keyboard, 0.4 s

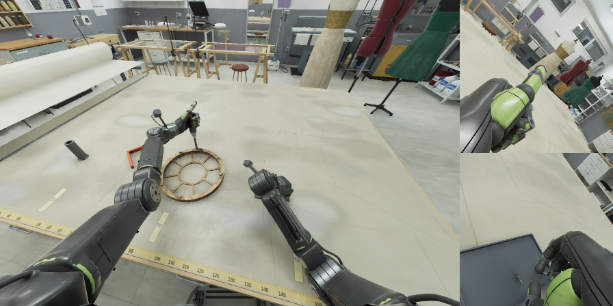R 191 578 335, 6 100 3, 86 -7 50, 3, tips 18 34 106, 18 60 108, 6 43 74, -10 40 66, -21 39 60. L -117 391 615, 100 4 9, 8 5 -100, 0, tips 65 -95 79, 23 -33 63, 5 -30 63, -11 -29 63, -28 -45 75. Base. Head 0 45. Camera 1365, 0 71 70, 100 0 0

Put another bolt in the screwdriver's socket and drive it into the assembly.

R> x1
